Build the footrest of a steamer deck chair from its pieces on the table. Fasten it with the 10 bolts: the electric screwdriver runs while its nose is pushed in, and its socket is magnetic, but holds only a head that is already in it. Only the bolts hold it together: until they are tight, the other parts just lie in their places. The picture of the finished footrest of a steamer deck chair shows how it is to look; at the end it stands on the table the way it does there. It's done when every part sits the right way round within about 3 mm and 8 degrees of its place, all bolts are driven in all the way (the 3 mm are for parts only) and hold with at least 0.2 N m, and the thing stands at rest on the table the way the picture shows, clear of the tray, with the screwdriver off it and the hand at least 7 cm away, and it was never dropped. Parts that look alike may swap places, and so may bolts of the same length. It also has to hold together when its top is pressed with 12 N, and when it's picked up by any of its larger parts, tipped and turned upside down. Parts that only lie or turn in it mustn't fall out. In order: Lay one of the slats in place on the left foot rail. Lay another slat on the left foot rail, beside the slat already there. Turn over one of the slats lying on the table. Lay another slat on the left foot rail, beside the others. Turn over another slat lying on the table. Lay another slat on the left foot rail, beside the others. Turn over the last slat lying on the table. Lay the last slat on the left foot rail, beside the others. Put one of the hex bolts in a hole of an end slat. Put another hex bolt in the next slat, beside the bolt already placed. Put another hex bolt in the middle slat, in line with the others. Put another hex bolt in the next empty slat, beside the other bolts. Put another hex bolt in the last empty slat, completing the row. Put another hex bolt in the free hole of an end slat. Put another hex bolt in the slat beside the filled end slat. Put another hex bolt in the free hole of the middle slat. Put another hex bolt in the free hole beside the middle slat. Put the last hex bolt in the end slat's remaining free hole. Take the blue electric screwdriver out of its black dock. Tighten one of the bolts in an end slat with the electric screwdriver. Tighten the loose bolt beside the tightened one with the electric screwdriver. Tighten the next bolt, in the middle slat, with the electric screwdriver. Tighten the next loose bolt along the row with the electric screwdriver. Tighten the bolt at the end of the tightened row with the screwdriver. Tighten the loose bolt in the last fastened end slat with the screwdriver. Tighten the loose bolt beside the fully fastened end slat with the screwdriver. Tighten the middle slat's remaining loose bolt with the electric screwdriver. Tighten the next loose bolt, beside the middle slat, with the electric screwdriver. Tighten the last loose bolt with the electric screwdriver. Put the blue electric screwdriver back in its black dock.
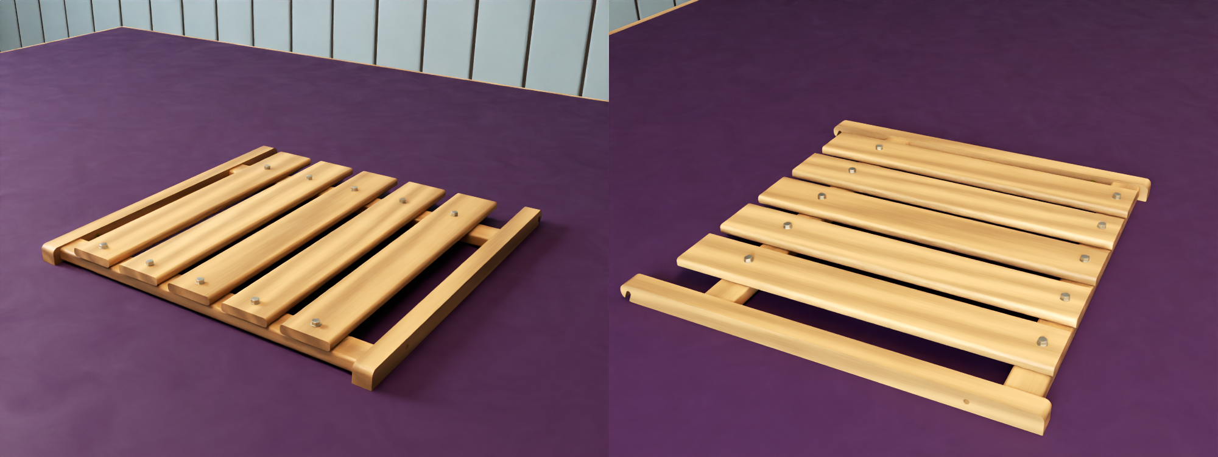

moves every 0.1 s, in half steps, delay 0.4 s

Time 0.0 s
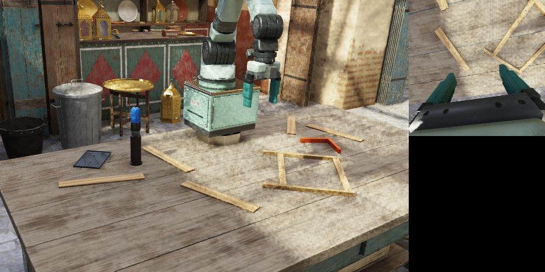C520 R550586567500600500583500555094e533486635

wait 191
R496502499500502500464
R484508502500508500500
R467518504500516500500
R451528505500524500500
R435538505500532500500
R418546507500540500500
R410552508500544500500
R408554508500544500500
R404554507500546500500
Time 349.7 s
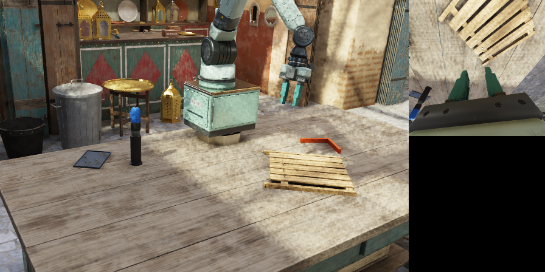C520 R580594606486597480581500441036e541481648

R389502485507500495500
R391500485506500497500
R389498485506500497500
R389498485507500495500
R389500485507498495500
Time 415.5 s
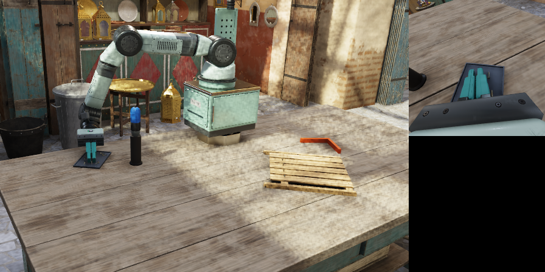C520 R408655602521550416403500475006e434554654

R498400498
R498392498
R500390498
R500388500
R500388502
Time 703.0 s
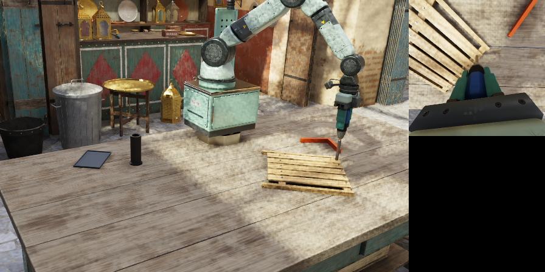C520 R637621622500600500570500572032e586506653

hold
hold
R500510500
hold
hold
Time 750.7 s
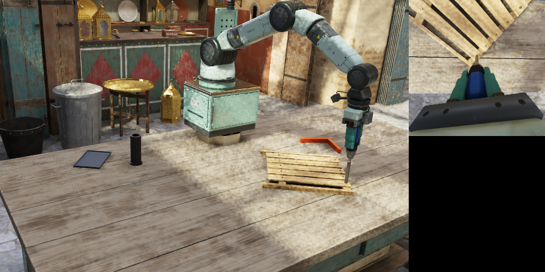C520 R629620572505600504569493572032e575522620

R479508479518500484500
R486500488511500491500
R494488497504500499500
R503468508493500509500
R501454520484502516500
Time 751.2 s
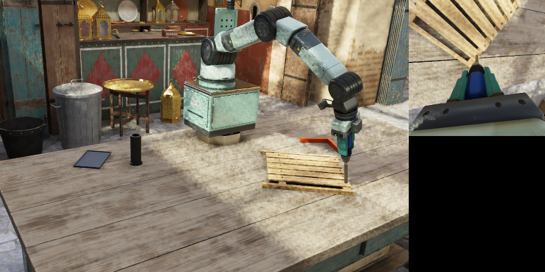C520 R622622565525593525565464567032e561529607

R485444532479506521500
R460450539479512523500
R438460542479516523500
R422472542481520522500
R414478541485520520500
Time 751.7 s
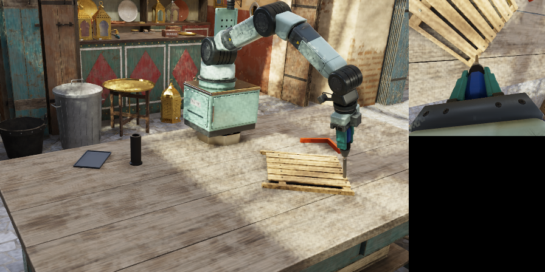C520 R621616567521596521567471568032e560525608

R408480536490520517500
R401480529494520511500
R400482523497520506500
R394482522500522502500
R394482522500522500500
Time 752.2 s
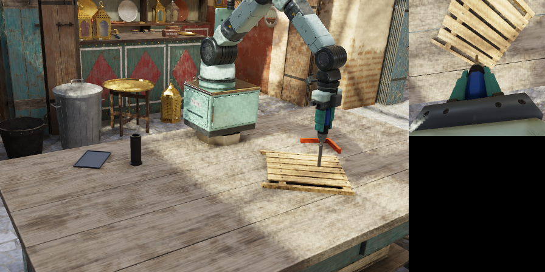C520 R603607578503600502581496559032e559502626

R394482520500520500500
R392482522502520502500
R392482522502520502500
R394482520500522500500
R395482518500524500500
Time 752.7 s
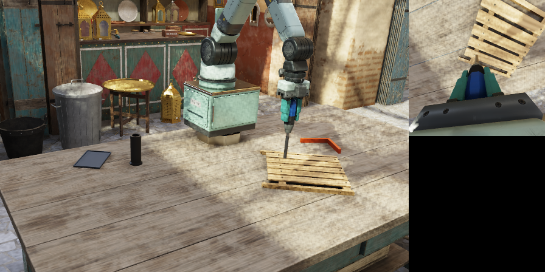C520 R576603584501600500591500542032e548489635

R395482518502526500500
R392482520502530500500
R394482520500532500500
R393484518500532502500
R393484518500534502500
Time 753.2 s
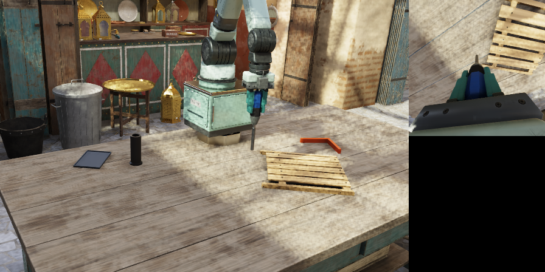C520 R547599590500600500597500523032e535481644

R397482518500536500500
R397480518500538500500
R397482518502540500500
R399484518500540502500
R401486519500538502500
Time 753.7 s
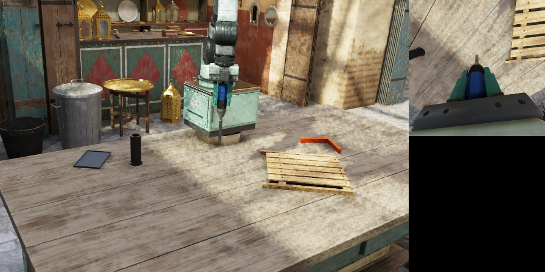C520 R520595595500600500600500493032e525478651

R401486519500538500500
R399486516500538500500
R399486518500538500500
R399484518500538502500
R398484520502538502500
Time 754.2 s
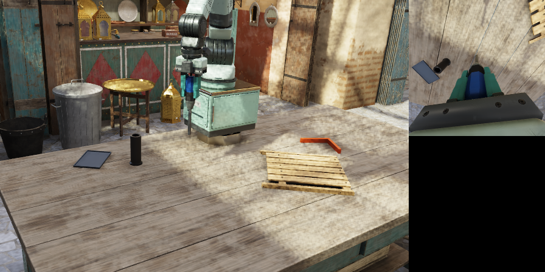C520 R493591600500600500591500459032e518476654

R401484519502538500500
R403486519500536500500
R403494519500536500500
R423512516500530502500
R454538510500518502500
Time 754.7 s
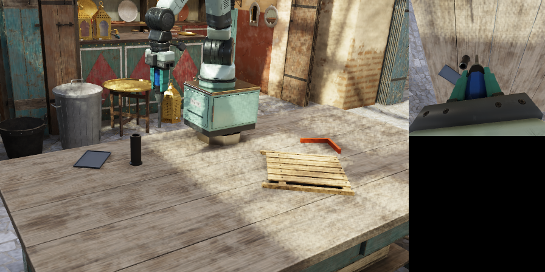C520 R466587605500600500572500430032e511478652

R482550502500506500500
R494548499500502500500
R500542500
R502546500
R502552498
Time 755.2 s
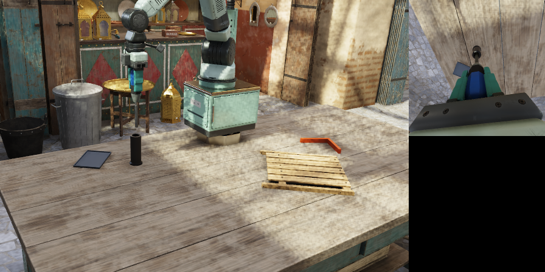C520 R447591609500600500552500415032e503482644

R500556500
R500558500
R500558500
R500554500
R500548500
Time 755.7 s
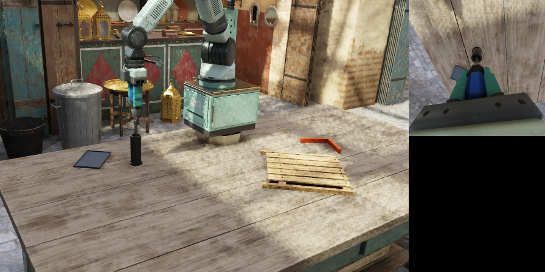C520 R447604609500600500552500415032e498487637

R500538500
R500526502
R500514500
R500508500
hold
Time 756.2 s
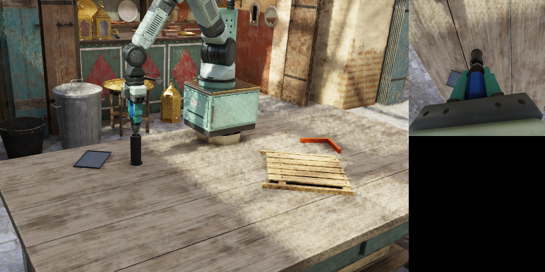C520 R447619609500600500552500415032e491494630

hold
R500498500
hold
hold
hold
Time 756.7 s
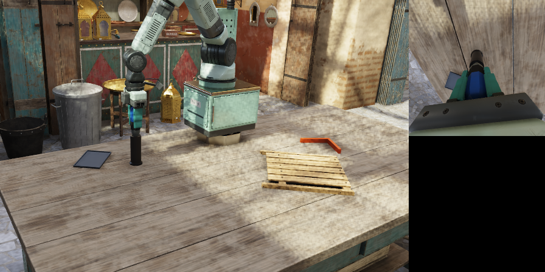C520 R447623609500600500552500415032e489496628

R500500500
hold
R500502500
R498504500
R500506500
R500498500
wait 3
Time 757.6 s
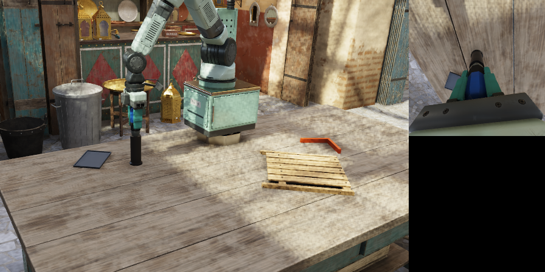C520 R447623609500600500552500415032e488497628

hold
hold
R500498500500500500518
R500500500
hold
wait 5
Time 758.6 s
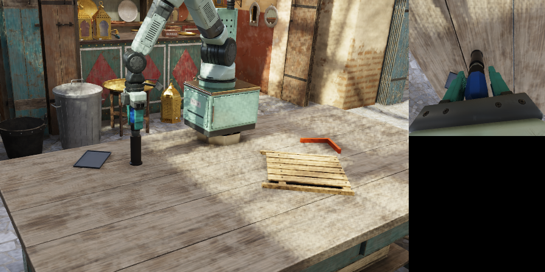C520 R447623609500600500552500415050e488497628

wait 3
R500488500
R500472500
R500450500
R498434500
R498422500
R500416500
R500426500
R500442500
R500462500
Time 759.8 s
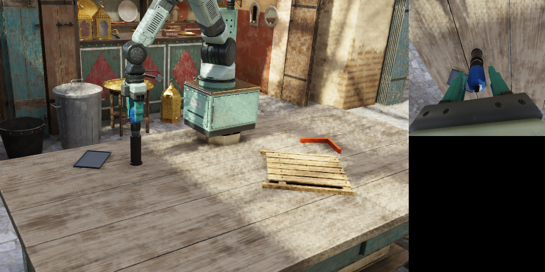C520 R447614609500600500552500415050e493492632

R500476500
R500486500
R500490500
hold
hold
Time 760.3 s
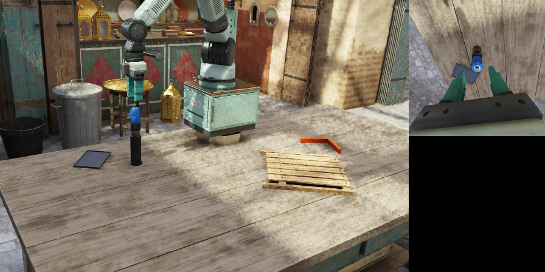C520 R447597609500600500552500415050e500485640

hold
hold
hold
hold
hold
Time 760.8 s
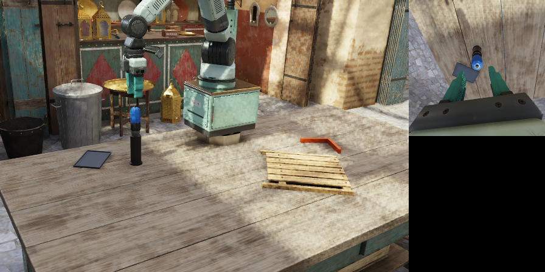C520 R447594609500600500552500415050e501484641

hold
hold
hold
hold
hold
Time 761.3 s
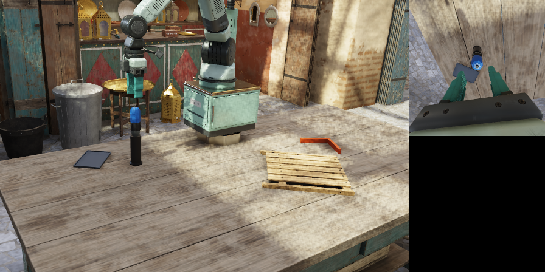C520 R447595609500600500552500415050e501484641

hold
hold
hold
hold
hold
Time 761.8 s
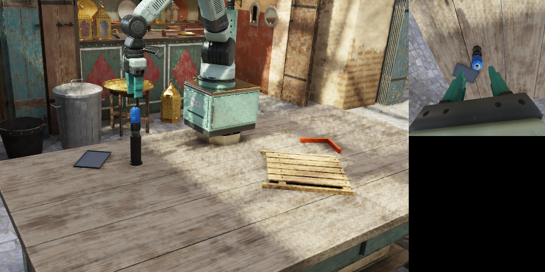C520 R447595609500600500552500415050e501484641

done
